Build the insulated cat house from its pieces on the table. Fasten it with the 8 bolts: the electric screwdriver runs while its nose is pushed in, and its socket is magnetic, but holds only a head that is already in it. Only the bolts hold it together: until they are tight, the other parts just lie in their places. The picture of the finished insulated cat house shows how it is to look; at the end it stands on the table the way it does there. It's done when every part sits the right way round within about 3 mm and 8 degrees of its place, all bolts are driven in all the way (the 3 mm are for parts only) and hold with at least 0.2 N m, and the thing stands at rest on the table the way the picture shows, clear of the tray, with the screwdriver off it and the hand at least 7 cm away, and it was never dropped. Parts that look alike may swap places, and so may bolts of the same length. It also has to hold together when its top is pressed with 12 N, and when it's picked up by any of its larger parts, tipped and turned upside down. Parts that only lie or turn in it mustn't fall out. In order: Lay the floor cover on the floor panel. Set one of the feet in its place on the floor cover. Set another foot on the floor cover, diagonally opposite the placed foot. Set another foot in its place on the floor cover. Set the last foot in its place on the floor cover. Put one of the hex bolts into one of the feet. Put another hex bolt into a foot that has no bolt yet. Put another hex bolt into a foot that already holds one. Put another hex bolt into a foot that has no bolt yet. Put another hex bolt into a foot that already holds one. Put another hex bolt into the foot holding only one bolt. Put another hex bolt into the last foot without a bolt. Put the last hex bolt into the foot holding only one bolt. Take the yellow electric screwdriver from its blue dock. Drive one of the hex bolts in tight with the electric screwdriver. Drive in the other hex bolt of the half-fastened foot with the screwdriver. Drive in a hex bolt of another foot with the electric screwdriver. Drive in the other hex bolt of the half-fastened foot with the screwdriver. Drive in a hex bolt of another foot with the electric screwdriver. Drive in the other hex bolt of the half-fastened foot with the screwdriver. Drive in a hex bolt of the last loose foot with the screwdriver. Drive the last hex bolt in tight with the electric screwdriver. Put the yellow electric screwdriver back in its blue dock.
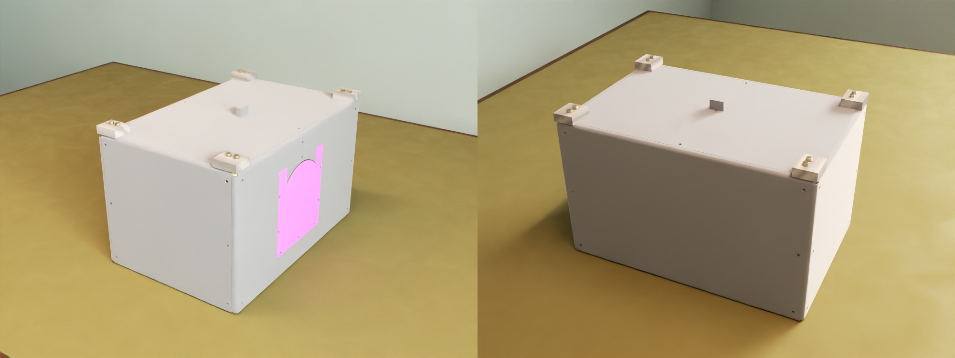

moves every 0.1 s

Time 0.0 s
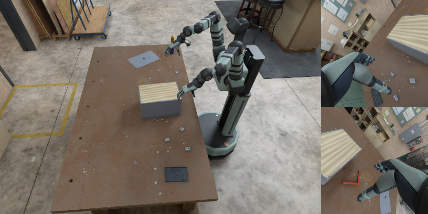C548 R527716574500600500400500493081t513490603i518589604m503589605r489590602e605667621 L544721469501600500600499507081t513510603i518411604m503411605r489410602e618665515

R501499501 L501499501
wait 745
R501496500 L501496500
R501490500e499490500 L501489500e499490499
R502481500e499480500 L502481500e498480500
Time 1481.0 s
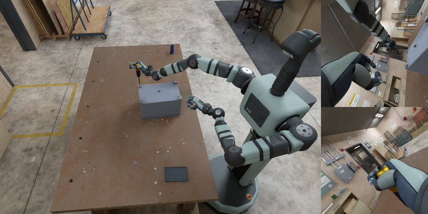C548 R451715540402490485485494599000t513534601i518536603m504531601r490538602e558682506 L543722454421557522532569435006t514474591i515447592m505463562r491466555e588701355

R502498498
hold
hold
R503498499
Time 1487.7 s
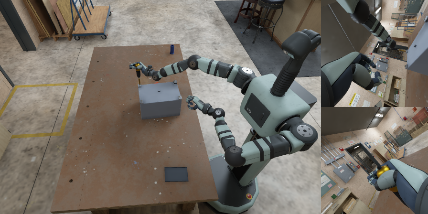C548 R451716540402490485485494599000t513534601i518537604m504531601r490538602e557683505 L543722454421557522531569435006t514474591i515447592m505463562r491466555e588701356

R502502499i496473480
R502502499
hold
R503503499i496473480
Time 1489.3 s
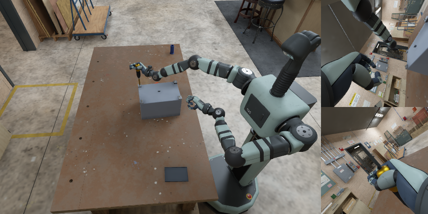C548 R451717540402490485486494599000t513534601i518537604m504531601r490538602e559685507 L543722454421557522531569435006t514474591i515447592m505463562r491466555e588702355

hold
hold
hold
R502503500
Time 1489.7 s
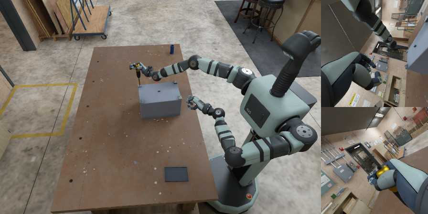C548 R451717539402490485485494599000t513534601i518537604m504531601r490538602e558685507 L543722454421557522531569435006t514474591i515447592m505463562r491466555e588702355

hold
hold
hold
R502503499
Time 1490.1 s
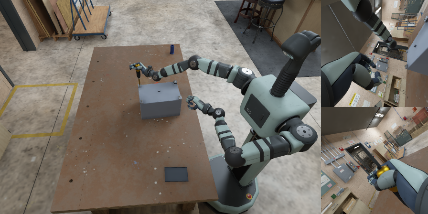C548 R451717540402490485485494599000t513534601i518537604m504531601r490538602e558685507 L543722454421557522531569435006t514474591i515447592m505463562r491466555e588702355

hold
Rt508519491
R503503499
hold
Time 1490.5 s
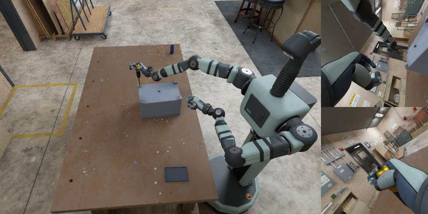C548 R451717540402490485485494599000t513534601i518537604m504531601r490538602e558686507 L543722454421557522531569435006t514474591i515447592m505463562r491466555e588702355

hold
Ri496473480
R502503499
hold
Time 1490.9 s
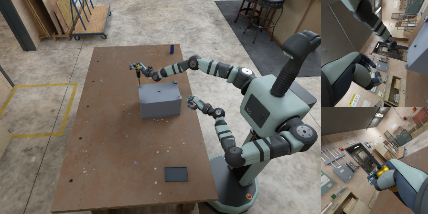C548 R451717540402490485485494599000t513534601i518537604m504531601r490538602e558686507 L543722454421557522531569435006t514474591i515447592m505463562r491466555e588702355

R502503499
hold
hold
hold
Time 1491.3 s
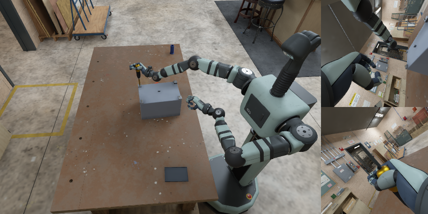C548 R451717540402490485485494599000t513534601i518537604m504531601r490538602e558686507 L543722454421557522531569435006t514474591i515447592m505463562r491466555e588702355

hold
R503503499
hold
hold
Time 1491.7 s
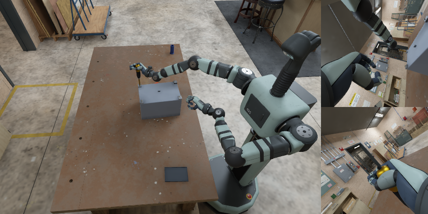C548 R451718539402490485485494599000t513534601i518537604m504531601r490538602e558686507 L543722454421557522531569435006t514474591i515447592m505463562r491466555e588702355

R502503500
hold
hold
hold
